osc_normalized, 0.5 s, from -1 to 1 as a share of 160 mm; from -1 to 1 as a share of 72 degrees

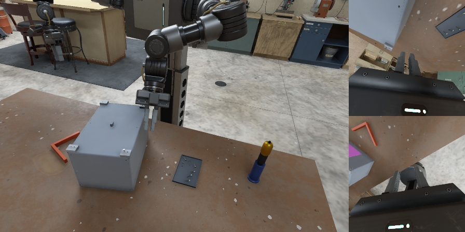R 469 -332 285, 11 21 -97, -19 -96 -23, 39. L 627 340 241, 55 23 -80, -58 79 -18, 12. Base. Camera 1058 660 678, -72 -38 -58, -50 87 5

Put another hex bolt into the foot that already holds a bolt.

[0.000, 0.000, 0.000, 0.000, 0.000, 0.000, 0.28, -0.396, 0.272, -0.388, -0.255, 0.263, 0.067, 0.78, 0.000, 0.000, 0.000]
